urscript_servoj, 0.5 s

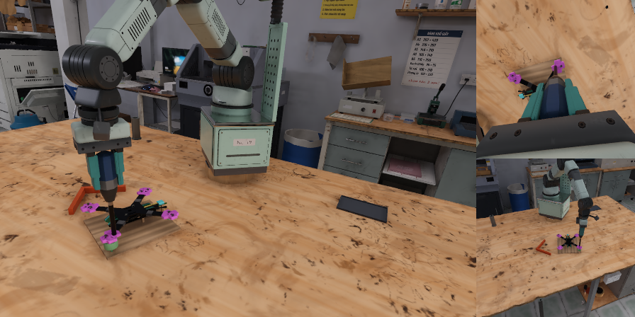R joints -45 48 4 84 -4 49 120, 378 383 948, 0 -1 -100, 94 34 -1, 34. Camera 286 953 1220, -29 -88 -37, -96 29 7
servoj([-0.7893, 0.8310, 0.0667, 1.4687, -0.0693, 0.8514, 2.0993])
rq_move(163)

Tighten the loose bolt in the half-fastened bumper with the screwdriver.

servoj([-0.7390, 0.8314, 0.0995, 1.4788, -0.0400, 0.8364, 2.0517])
rq_move(190)
